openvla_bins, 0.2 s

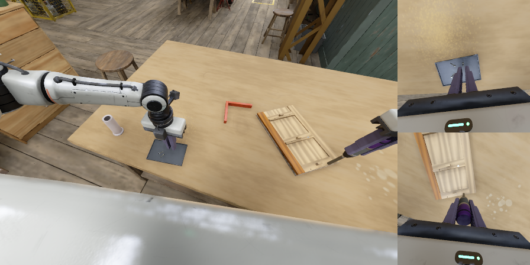R 498 56 448, 0 53 85, 100 5 -3, 29. L -108 53 567, 0 55 84, 97 21 -13, 10. Base. Camera 543, 0 -55 -84

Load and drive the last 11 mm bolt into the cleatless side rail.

129 126 125 128 126 129 0 128 128 128 128 128 128 20 128 128 128
